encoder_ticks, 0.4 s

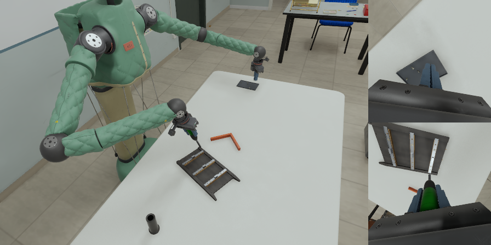R joints 42 63 -52 122 75 -74 -39, 647 -271 201, 14 33 -93, -99 2 -14, 31. L joints 30 58 -35 87 62 -88 57, 749 590 58, 0 0 -100, 66 -75 0, 2. Torso joints 768. Camera 1070 -1028 1011, -40 65 -65, 88 46 -8
2526,2760,1454,3437,2897,1201,1604,31,2394,2703,1645,3034,2755,1048,2692,2,768

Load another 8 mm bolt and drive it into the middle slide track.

2526,2760,1455,3437,2898,1201,1604,0,2474,2748,1509,3033,2817,1106,2719,0,768
